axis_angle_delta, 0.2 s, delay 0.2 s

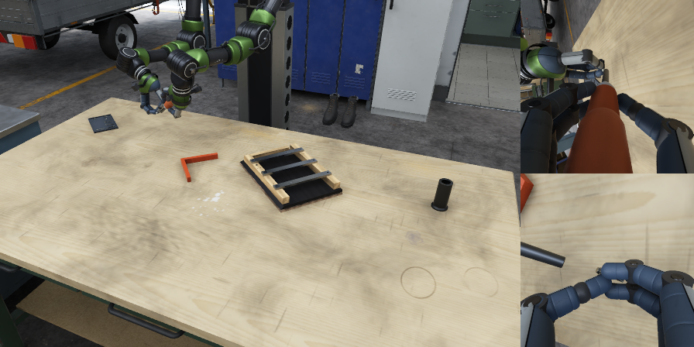R 524 -182 92, 22 33 -92, 5 -94 -33, 0, tips 0 -5 128, 12 3 130, -12 4 130. L 591 -72 173, -44 -70 -56, 30 47 -83, 19, tips 0 17 144, 12 -20 146, -12 -19 146. Base. Camera 1759 776 764, -78 -33 -53, -39 92 0

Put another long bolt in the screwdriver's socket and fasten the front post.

right position: -0.6 1.8 0.0; rotation: 0.08 -0.42 0.91 5.1; thumb: 0.0 0.1 -0.1; index: 0.0 -0.1 0.0; middle: 0.0 -0.1 0.0
left position: -0.3 -0.5 -0.5; rotation: -0.89 -0.42 -0.18 0.2; gripper: 0.4; thumb: 0.0 -2.2 -1.1; index: 0.0 1.7 -0.6; middle: 0.0 1.8 -0.7
base: 0.0 0.0 0.0
